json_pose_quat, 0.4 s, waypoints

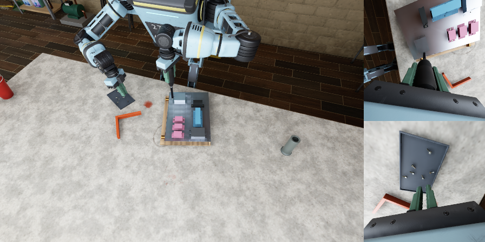R 467 -135 46, 5 26 -96, -100 3 -4, 10. L 426 134 198, 0 0 -100, 97 -23 0, 37. Base. Camera 1094 458 857, -55 -23 -81, -34 94 -3
{"right": {"position": [0.467, -0.135, 0.046], "rotation": [0.110, -0.692, 0.709, 0.077], "gripper": 0.010}, "left": {"position": [0.426, 0.134, 0.198], "rotation": [0.002, -0.784, -0.621, 0.001], "gripper": 0.037}, "base": [0.000, 0.000, 0.000]}

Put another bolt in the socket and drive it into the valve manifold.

{"right": {"position": [0.466, -0.161, 0.041], "rotation": [0.001, -0.711, 0.704, -0.003]}, "left": {"position": [0.426, 0.135, 0.198], "rotation": [0.002, -0.784, -0.621, 0.000], "gripper": 0.027}}
